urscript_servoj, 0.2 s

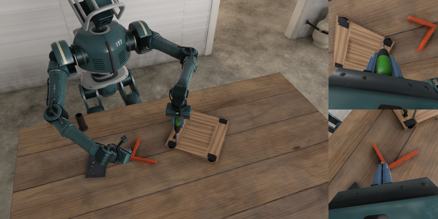R joints 72 24 -77 52 -64 87 -97, 531 -102 835, -34 58 -74, 87 50 0, 2. L joints 89 26 -84 71 -93 94 4, 566 153 932, 1 0 -100, -64 -76 0, 32. Torso joints 342. Base. Camera 1191 -274 1847, -59 33 -73, 49 87 0
servoj([1.2502, 0.4245, -1.3526, 0.9079, -1.1170, 1.5220, -1.6863]) # right
rq_move(251) # right
servoj([1.5558, 0.4584, -1.4678, 1.2352, -1.6187, 1.6447, 0.0759]) # left
rq_move(181) # left
set_torso([0.342])
set_base([0.000, 0.000, 0.0000])

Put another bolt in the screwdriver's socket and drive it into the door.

servoj([1.2495, 0.4250, -1.3528, 0.9090, -1.1173, 1.5209, -1.6863]) # right
rq_move(255) # right
servoj([1.5693, 0.4640, -1.4618, 1.2439, -1.6101, 1.6602, 0.0622]) # left
rq_move(255) # left
set_base([0.000, 0.000, -0.0004])
